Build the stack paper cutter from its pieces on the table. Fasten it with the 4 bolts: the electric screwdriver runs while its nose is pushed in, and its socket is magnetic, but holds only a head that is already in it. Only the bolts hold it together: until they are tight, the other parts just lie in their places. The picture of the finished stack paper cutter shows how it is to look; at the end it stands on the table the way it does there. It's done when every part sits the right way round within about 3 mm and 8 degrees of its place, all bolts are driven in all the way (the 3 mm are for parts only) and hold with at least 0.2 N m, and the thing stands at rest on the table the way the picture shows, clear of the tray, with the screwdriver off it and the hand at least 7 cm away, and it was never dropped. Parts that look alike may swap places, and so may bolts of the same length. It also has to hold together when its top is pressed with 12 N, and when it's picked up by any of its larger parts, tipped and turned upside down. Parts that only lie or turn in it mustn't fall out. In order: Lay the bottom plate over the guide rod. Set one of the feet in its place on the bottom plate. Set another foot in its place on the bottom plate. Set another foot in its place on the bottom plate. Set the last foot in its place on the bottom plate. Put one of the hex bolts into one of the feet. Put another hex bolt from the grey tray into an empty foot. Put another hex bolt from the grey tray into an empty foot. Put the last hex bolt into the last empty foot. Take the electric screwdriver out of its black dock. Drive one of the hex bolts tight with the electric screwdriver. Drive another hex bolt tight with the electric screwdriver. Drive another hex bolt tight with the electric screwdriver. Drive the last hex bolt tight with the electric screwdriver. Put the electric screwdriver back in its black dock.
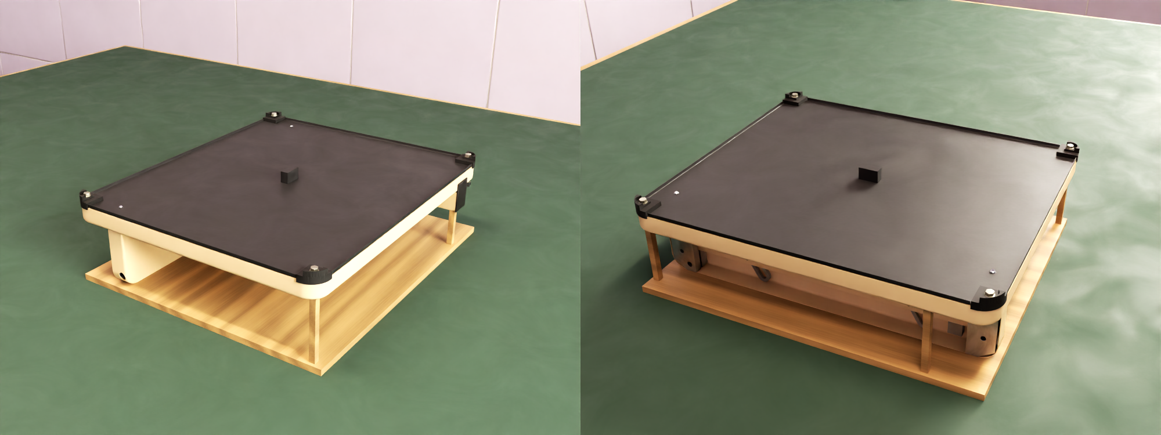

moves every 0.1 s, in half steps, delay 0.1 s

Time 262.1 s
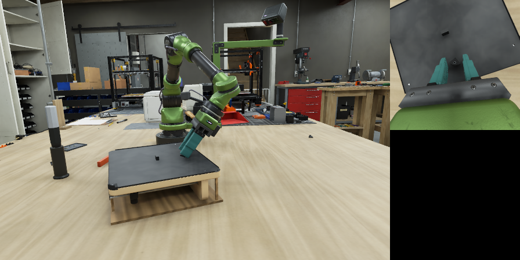C511 R489552422444582492486500599038e484468483

R500502500504500464500
R500504500504500464500
R500504500505500466500
R502504500506500466500
R502504500506500466500
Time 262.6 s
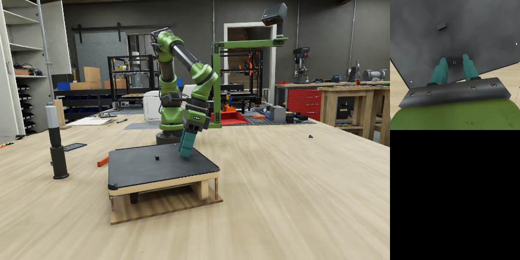C511 R489553422473596496486500599038e472464485

R502502500505500466500
R500502500503500469500
R500502500503500477500
R500502500501500487500
R500500500501500494500
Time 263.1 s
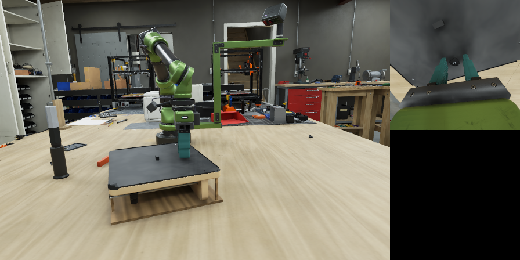C511 R490554422499600500486500599038e461464486

hold
R500500500
hold
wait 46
R498500500
R496500499500510500500
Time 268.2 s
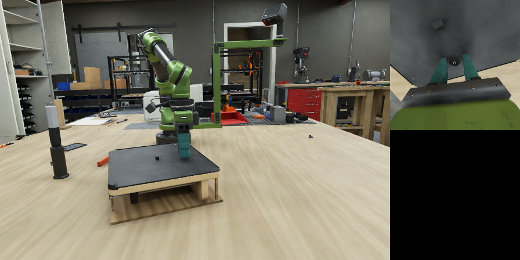C511 R490554422500600500486500599038e460464486

R496500499500544500500e500500500
R498500500500580500500
R498500500500596500500
R500500500500598500500
R500500500500600500500
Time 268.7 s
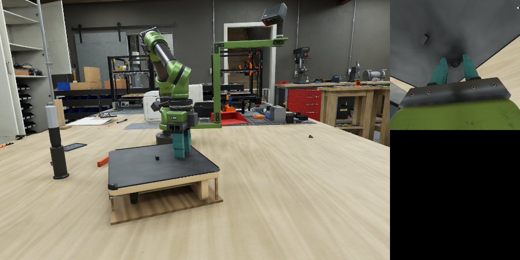C511 R489554422500600500550500587038e463463487

R502500500500600500500
R500500500500600500500
R500498500500598500500
R500498500500598500500
R500500500500590500495
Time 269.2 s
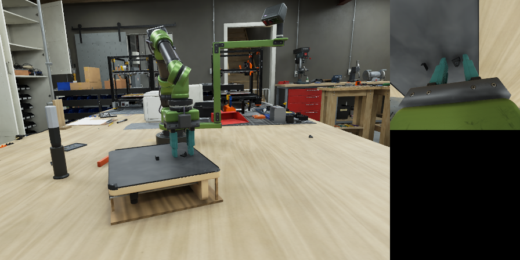C511 R489554422500600500599500514038e468461488

R500500498496556499500
R501500496490520500500
R501498494482502502500
R498498492478500503500
R498498492476500503500
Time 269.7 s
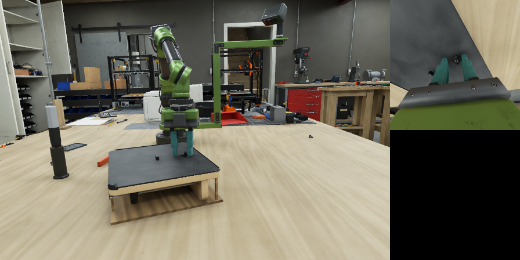C511 R489554421499600491599500489033e470459491

R499498494478498503500
R501496496484498502500
R500498498490500500495
R500502498
R500504500
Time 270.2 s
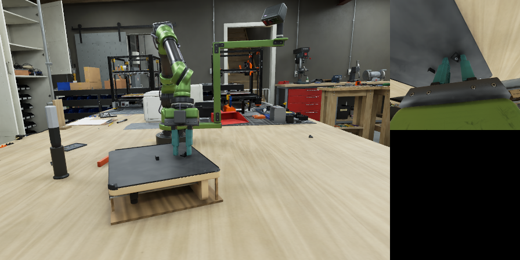C511 R489553420497597476599500489028e471455496

hold
R500502500500500500495
hold
R500500500500500500495
hold
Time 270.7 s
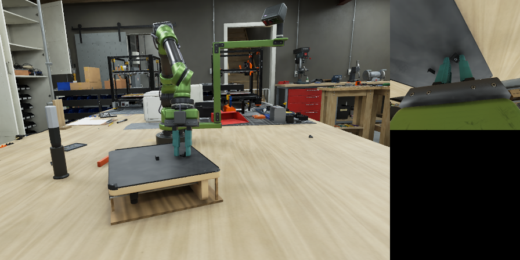C511 R489554420497597476599500489020e471455496

R500500500500500500495
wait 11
R500498500
R500490500
R503480497
R509472486500504502500
R518470469501510504500
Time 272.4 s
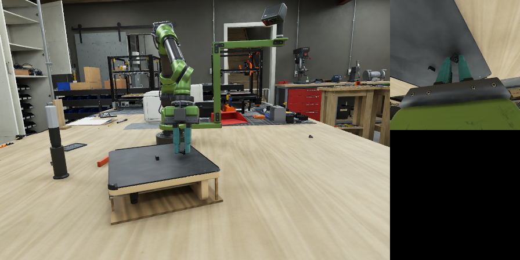C511 R489551419497597476599500489019e471455497

R533480445502518508500
R545492426503524512500e541550435
R552498414503526512500
R550496415500524510500
R543496429500520508500
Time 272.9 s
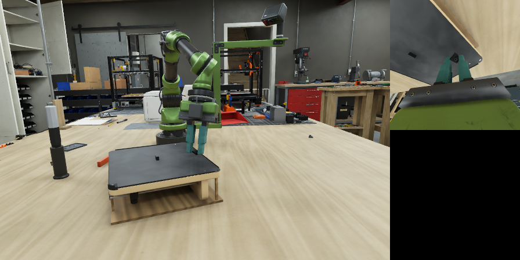C511 R499547402485597481595509470019e480465484

R534496443502516508500
R529496448502516508500
R527506459499512506500
R521518475498508502500
R511516485
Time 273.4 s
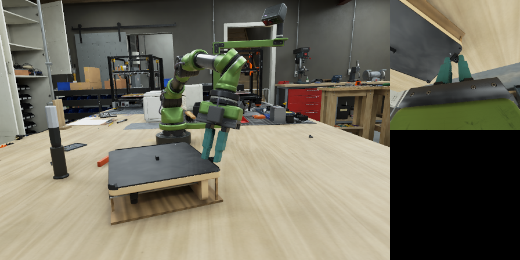C511 R508548389476596485589515457019e495491470

hold
R500500498500500500500
hold
hold
R500500500
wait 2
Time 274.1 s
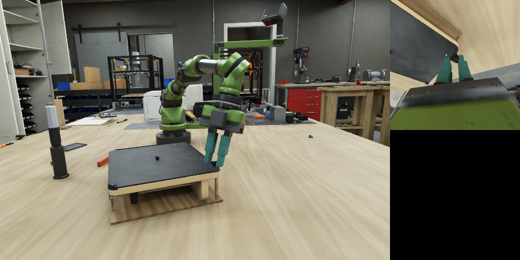C511 R509549388476596485589515457019e495493469

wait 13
R500502500
R502504502
R503506503
R503506503500502498500
R503508503
R503510503
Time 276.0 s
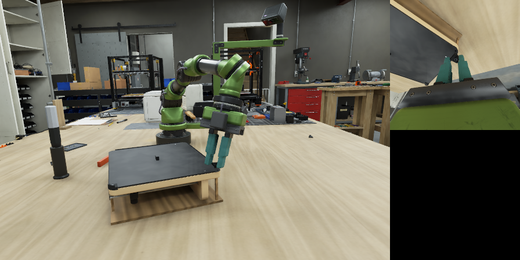C511 R509551388477596485589515456019e495492470

R503510505
R503508505500500498500
R501508506
R501510504
R501508504
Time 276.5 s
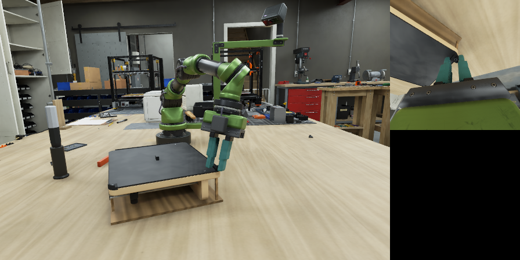C511 R510553390477596485589514456019e494490470

R500506502
R500506500500502500500
R502508500
R500500500500500500500
hold
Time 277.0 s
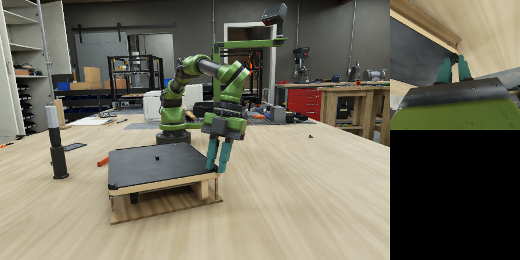C511 R510554390477596485588514455019e495490470

R500500500
hold
hold
hold
R500500500500500500515
R500500500500500500505
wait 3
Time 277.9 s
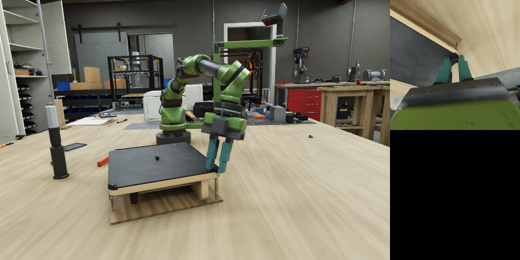C511 R510554390477596485588514455030e494490470

hold
R500498500
R498496500
R496494501
R495498503
R495500503
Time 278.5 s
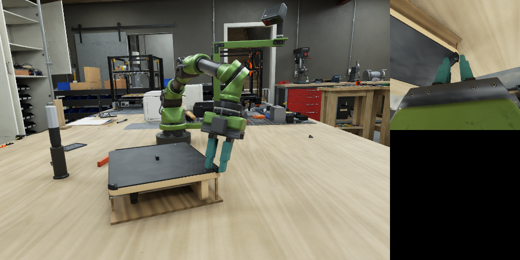C511 R509553390477596485588514455024e494489471

R495500503
hold
hold
hold
R500500500
R502500500
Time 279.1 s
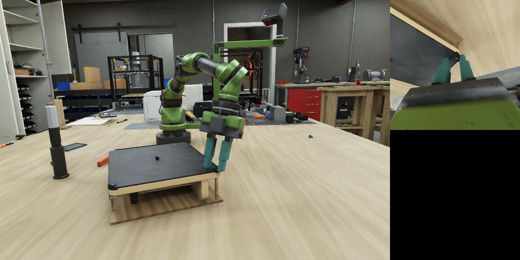C511 R509553390478596484588513455026e494488471

hold
hold
hold
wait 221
R500498500
R500488500
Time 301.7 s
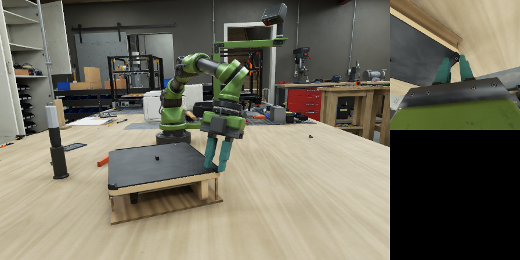C511 R509553390477596485588514455024e494489471

R500478502
R509472510502500500500
R523474528503502497507
R545488551507504494500
R561502570509506494500
